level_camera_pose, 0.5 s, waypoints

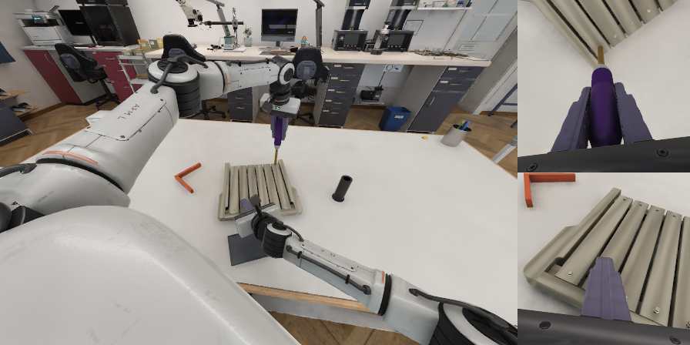R -53 506 395, -36 49 79, 91 0 42, 0. L 83 361 628, 8 96 27, -92 -3 39, 30. Base. Head 38 42. Camera 1310, 0 67 74, 100 0 0
R487627349464549579591500542000 L521590407508596527408497539030 B500500500 E500500

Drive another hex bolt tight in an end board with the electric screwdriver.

R488631348465553578591500541001 L521593408508596526408497539020 E501500
